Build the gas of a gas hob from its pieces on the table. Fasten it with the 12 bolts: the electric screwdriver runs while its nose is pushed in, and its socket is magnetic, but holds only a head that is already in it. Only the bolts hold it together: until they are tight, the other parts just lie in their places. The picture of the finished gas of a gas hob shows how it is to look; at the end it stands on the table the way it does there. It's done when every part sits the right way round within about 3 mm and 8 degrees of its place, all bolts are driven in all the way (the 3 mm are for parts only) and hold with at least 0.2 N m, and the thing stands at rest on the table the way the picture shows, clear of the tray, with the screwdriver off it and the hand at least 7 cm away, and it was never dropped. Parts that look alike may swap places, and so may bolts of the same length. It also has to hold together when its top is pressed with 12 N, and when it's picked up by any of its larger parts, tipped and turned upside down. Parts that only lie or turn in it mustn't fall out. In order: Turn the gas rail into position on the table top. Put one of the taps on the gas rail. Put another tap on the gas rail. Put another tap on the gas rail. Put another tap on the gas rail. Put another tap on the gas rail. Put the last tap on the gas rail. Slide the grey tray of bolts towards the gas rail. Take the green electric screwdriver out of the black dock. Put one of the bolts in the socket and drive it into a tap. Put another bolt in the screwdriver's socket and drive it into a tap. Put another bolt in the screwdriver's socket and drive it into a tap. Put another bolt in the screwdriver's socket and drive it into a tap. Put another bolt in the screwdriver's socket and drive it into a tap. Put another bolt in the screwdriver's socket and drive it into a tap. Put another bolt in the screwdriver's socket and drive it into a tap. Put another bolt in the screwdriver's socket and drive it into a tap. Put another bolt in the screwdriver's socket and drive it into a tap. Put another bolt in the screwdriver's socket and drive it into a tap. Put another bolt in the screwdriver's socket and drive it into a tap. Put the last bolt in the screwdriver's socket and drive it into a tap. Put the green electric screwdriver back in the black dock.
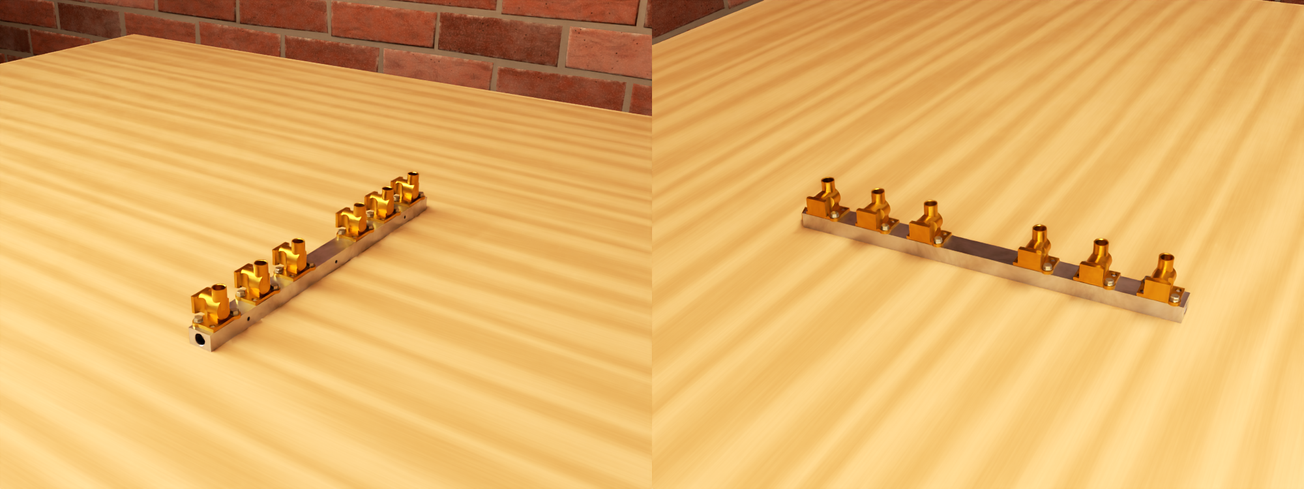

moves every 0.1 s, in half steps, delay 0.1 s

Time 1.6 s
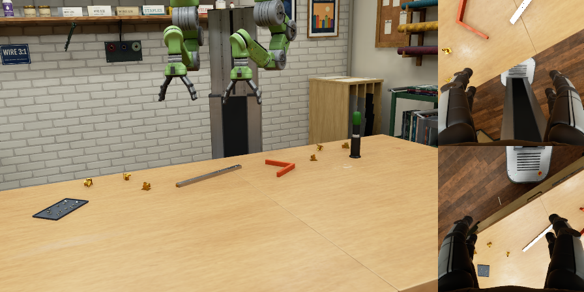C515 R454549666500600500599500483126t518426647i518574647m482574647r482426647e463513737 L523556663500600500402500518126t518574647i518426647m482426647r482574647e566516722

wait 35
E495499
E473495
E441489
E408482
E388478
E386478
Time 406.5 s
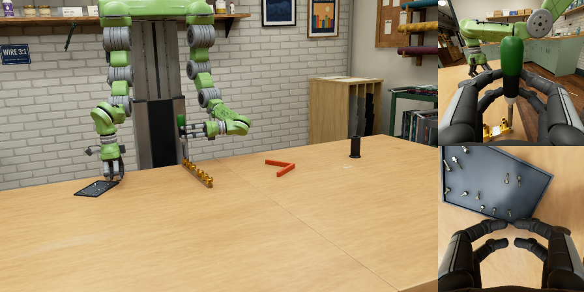C515 R399615589506600499490501600008t518488631i518512630m482512631r482488630e389556666 L458584646402503482482513598022t519519645i518481645m482481645r482519646e486558723

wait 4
L499500502
L497506501
L497508501
L497506503
L499504504501500498500t501470484
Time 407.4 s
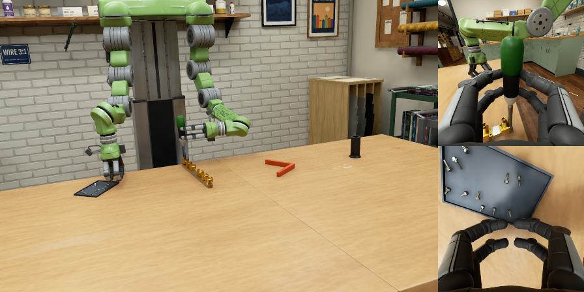C515 R399615589506600499490501600008t518488631i518512630m482512631r482488630e389556666 L458585646402503482482513598022t518519645i518481645m482481645r482519646e486558722

L501504503
L503504499
L499504497
L497504501
L500506504
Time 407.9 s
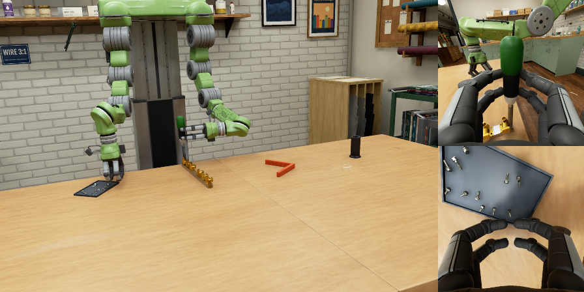C515 R399615589506600499490501600008t518488631i518512630m482512631r482488630e389556666 L458586646402504482482513598022t519519645i518481645m482482645r482519646e486558722

hold
L500504504
hold
hold
hold
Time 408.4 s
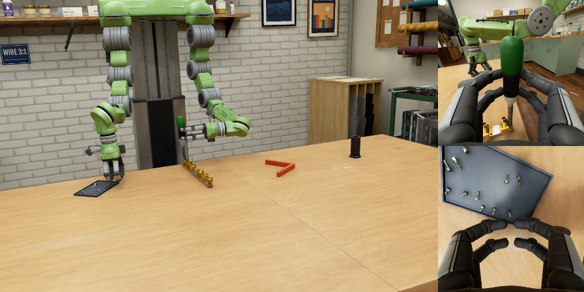C515 R399615589506600499490501600008t518488631i518512630m482512631r482488630e389556666 L458586646402504482482513598022t519519645i518481645m482481645r482519646e486558722

hold
hold
hold
hold
hold
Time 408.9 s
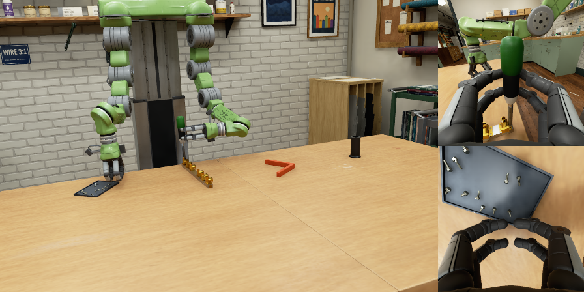C515 R399615589506600499490501600008t518488631i518512630m482512631r482488630e389556666 L458586646402503482482513598022t519519645i518481645m482481645r482519646e486558722

hold
hold
hold
hold
Lm500543472
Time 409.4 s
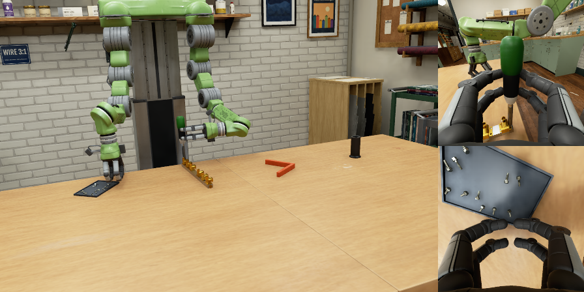C515 R399615589506600499490501600008t518488631i518512630m482512631r482488630e389556666 L458586646402503482482513598022t519519645i518481645m482481645r482519646e486558722

hold
hold
hold
L501500503
L501494503
